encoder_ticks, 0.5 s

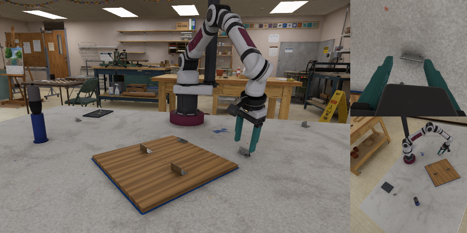R joints -30 54 78 -12 75 -128, 346 241 43, -31 -2 -95, 71 67 -24, 52. Camera 1015 151 295, -95 -20 -26, -21 98 2
1704,2663,2941,1907,2904,593,52

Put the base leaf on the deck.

1843,2680,3036,2227,2814,288,52
